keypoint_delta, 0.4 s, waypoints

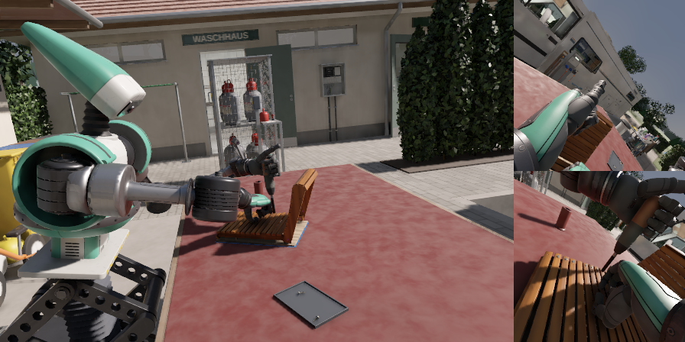R -32 443 1157, 14 95 29, 64 -31 70, 0, tips 18 36 106, 18 59 108, 6 44 74, -10 40 66, -21 40 59. L 22 252 1153, 12 0 -99, -98 18 -12, 0, tips 65 -95 80, 22 -33 65, 5 -38 72, -11 -35 70, -28 -41 73. Base. Camera 481, -2 22 97, 100 9 0

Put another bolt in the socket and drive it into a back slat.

R502490500498499502498499502t501499500i500500500m500500500r500501498l500500500 L500502500496497499505496500t500499500i500498497m500499495r500500497l500500498 B500500500
